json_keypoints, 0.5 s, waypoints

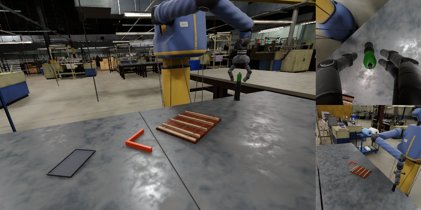R 496 240 171, -4 3 -100, 67 74 0, 61, tips 0 -43 177, 15 41 178, -15 41 178. Base. Camera 1408 -690 374, -91 27 -31, 30 95 -6
{"arm": {"points": [500.8, 236.6, 290.4, 469.0, 210.2, 170.6, 523.5, 270.5, 170.5], "thumb": [0.0, -42.6, 176.8], "index": [15.2, 41.3, 177.7], "middle": [-15.2, 41.1, 177.7]}, "base": [0.0, 0.0, 0.000]}

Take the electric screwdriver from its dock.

{"arm": {"points": [494.7, 242.8, 292.3, 471.6, 208.7, 172.5, 522.9, 272.1, 172.3], "thumb": [0.0, -43.2, 176.7], "index": [15.2, 41.4, 177.7], "middle": [-15.2, 41.4, 177.7]}, "base": [0.0, 0.2, 0.000]}
